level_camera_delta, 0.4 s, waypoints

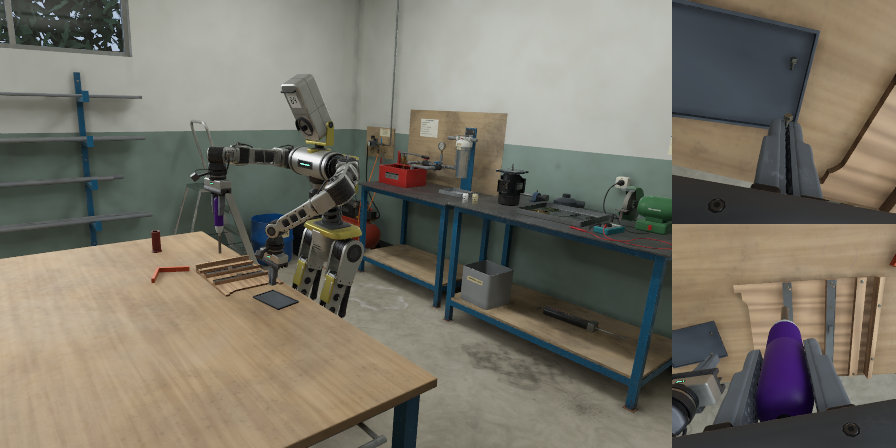R -430 408 1734, -1 100 -1, -71 0 70, 33. L -220 659 1674, -7 100 6, -70 -9 71, 2. Base. Camera 708, 1 25 97, 100 -3 0

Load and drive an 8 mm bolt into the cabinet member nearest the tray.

R533502511500500500490 L477466521518547537498 B500500500
